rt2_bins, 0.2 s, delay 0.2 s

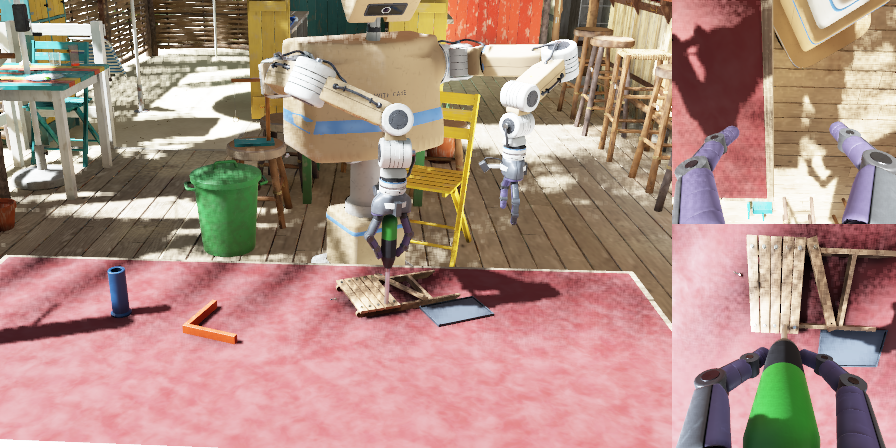R 437 -192 157, -2 -2 -100, 14 99 -2, 28, tips 0 -23 145, 0 22 146. L 345 236 151, 0 0 -100, -89 45 0, 100, tips 0 58 146, 0 -58 147. Base. Camera 1710 -998 828, -82 43 -37, 46 89 0

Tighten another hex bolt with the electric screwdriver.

0 123 124 130 135 119 128 229 128 128 128 128 128 128 128 128 128 128 128 128 53 128 128 128 128 128 128 128 128 128
